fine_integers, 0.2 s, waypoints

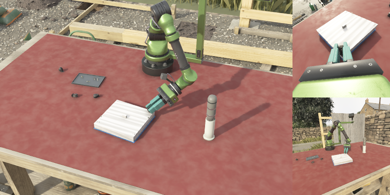R 401 113 52, 62 -60 -49, -69 -73 2, 16. Camera 1655 613 1116, -74 -31 -60, -37 93 -2
40091,11335,5176,22569,-8823,13012,1588

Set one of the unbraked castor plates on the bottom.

40091,11336,4976,22577,-8820,13007,0
